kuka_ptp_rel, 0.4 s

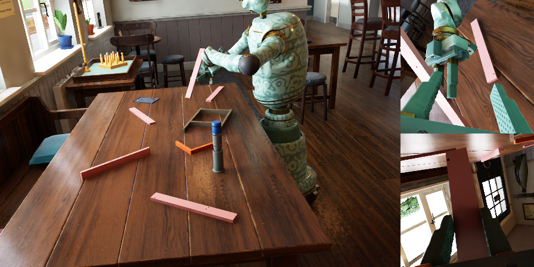R joints 44 46 -62 124 10 -24 54, 495 -33 158, 62 77 -16, -78 63 2, 34. L joints 89 58 -82 124 135 -49 86, 410 65 232, -6 -86 -51, -45 48 -75, 62. Torso joints 256. Base. Camera 568 2025 683, -4 -92 -39, -100 7 -6

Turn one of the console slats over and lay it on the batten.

R: PTP_REL {A1 -4.93, A2 -4.93, A3 -0.35, A4 0.41, A5 -20.48, A6 -2.70, A7 -11.20}
R: GRIP(23.6)
L: PTP_REL {A1 -0.07, A2 0.00, A3 -0.01, A4 -0.04, A5 0.01, A6 0.01, A7 -0.09}
